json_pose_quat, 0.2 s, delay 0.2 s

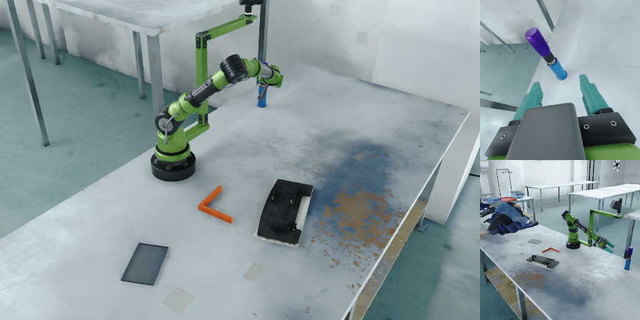R 82 540 193, -45 72 -53, 89 41 -20, 66. Camera 996 -1009 1005, -47 68 -56, 81 58 3
{"arm": {"position": [0.082, 0.540, 0.193], "rotation": [0.451, -0.512, -0.708, -0.182], "gripper": 0.066}}

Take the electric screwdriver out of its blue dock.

{"arm": {"position": [0.016, 0.598, 0.199], "rotation": [0.452, -0.421, -0.747, -0.245]}}
